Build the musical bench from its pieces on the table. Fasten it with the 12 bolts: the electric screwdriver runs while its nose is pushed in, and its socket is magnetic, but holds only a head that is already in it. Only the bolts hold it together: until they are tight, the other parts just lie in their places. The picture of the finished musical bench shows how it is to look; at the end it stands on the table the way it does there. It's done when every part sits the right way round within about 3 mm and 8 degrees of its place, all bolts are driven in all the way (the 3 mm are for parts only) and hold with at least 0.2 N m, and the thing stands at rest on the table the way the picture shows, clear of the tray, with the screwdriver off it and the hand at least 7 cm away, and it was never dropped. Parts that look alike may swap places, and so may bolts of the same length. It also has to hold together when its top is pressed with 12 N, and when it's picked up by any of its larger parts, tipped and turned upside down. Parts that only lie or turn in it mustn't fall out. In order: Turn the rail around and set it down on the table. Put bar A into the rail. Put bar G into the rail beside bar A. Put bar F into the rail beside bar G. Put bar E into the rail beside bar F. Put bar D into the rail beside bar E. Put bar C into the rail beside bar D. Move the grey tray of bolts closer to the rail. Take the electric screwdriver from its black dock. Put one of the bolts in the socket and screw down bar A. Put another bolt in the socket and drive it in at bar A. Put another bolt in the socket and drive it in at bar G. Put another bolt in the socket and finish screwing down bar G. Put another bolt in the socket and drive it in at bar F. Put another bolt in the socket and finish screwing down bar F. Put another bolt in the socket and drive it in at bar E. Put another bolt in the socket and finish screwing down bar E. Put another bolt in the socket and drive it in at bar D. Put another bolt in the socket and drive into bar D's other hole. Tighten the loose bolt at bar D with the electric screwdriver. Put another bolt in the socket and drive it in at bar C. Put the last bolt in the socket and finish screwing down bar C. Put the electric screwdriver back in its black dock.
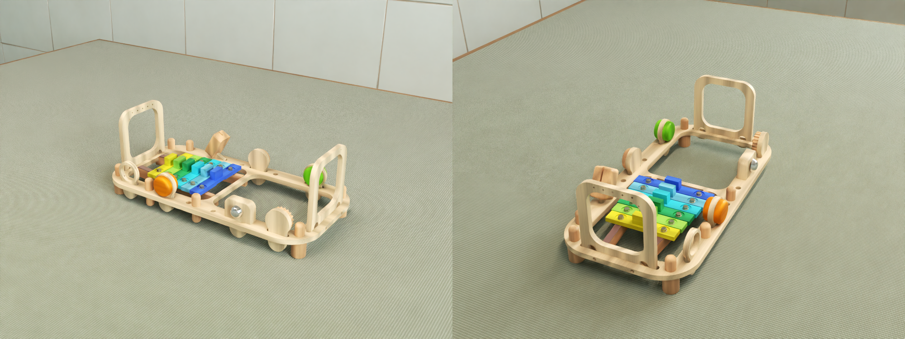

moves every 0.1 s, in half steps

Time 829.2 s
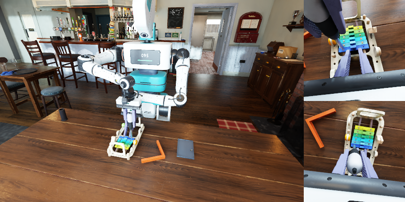C526 R472624427501600499402501520034e407542463 L467651432489578438402502520025e547597460

R498510500
hold
hold
hold
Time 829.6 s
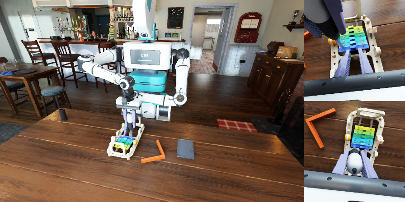C526 R472624427501600499402501520034e407542464 L467651432489578438402502520025e547597460

hold
R498508500
hold
hold
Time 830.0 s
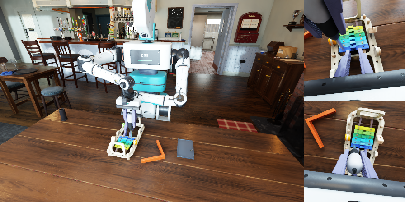C526 R472624427501600499402502520034e407542464 L467651432489578438402502520025e547597460

hold
hold
hold
hold
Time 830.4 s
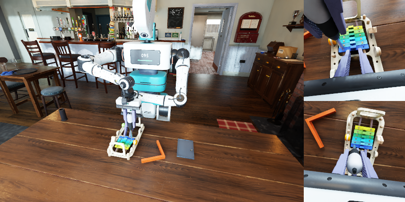C526 R472624427501600499402502520034e407542464 L467651432489578438402502520025e547597460

hold
hold
hold
hold
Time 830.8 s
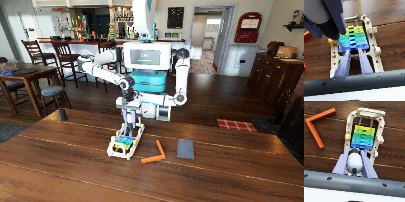C526 R472624427501600499402502520034e407542464 L467651432489578438402502520025e547597460

hold
hold
hold
hold
